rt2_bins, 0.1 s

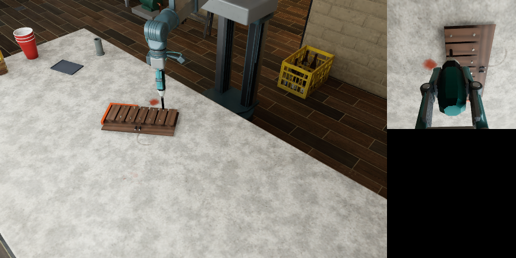R 768 253 172, 1 1 -100, 80 60 1, 33. Base. Camera 1465 1122 936, -52 -51 -68, -70 72 0

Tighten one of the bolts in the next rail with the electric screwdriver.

0 128 128 128 128 128 128 215 128 128 128
